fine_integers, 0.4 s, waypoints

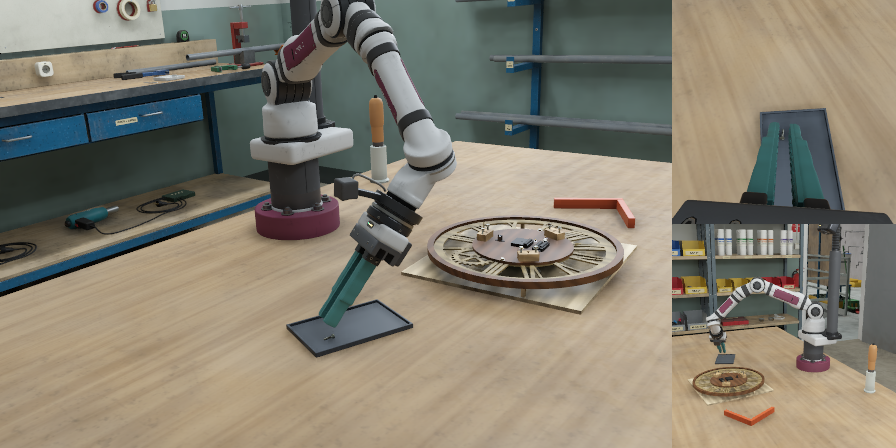R 383 -317 40, -30 -52 -80, -87 50 0, 11. Camera 939 -892 428, -65 69 -31, 74 67 -6
38283,-31714,4003,12778,-22040,4283,1101

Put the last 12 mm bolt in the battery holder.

38614,-31313,3407,11451,-19706,5602,1101
